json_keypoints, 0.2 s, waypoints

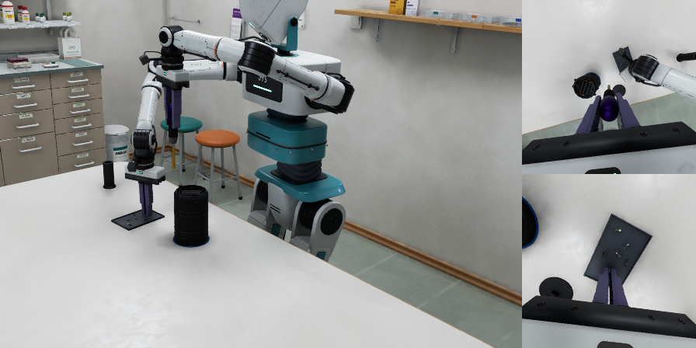R 486 -171 15, -3 -2 -100, 53 -85 0, 4. L 443 -51 352, 0 0 -100, 0 -100 0, 35. Base. Camera 1179 1447 805, -55 -76 -35, -82 57 4
{"right": {"points": [490.3, -168.8, 135.4, 479.9, -160.7, 15.5, 492.7, -181.4, 15.4]}, "left": {"points": [442.5, -50.9, 471.7, 443.1, -78.9, 351.8, 443.2, -23.9, 351.6]}, "base": [0.0, 0.0, 0.000]}

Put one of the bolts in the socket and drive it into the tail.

{"right": {"points": [490.1, -169.5, 134.9, 480.9, -163.2, 15.0, 491.5, -180.2, 14.9]}, "left": {"points": [442.5, -50.8, 472.5, 443.0, -61.6, 352.6, 443.1, -41.3, 352.5]}, "base": [-0.1, 0.0, 0.000]}
